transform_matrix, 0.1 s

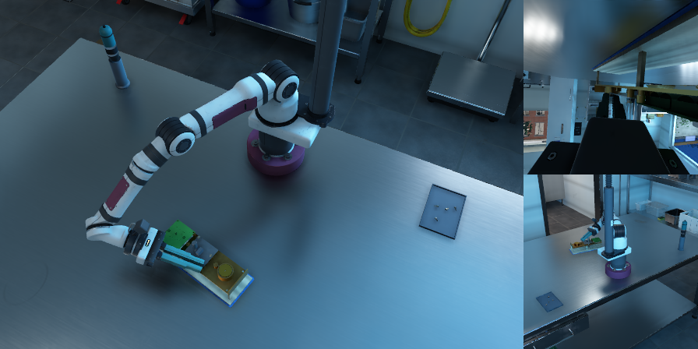R 439 -2 70, -19 93 -31, -98 -19 1, 6. Camera 804 348 1128, -52 -25 -82, -44 90 0
matrix: 0.049 -0.981 -0.189 0.439 -0.308 -0.195 0.931 -0.002 -0.950 0.012 -0.312 0.070; gripper: 0.006

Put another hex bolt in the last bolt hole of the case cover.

matrix: 0.049 -0.981 -0.189 0.439 -0.308 -0.195 0.931 -0.002 -0.950 0.012 -0.312 0.069; gripper: 0.021
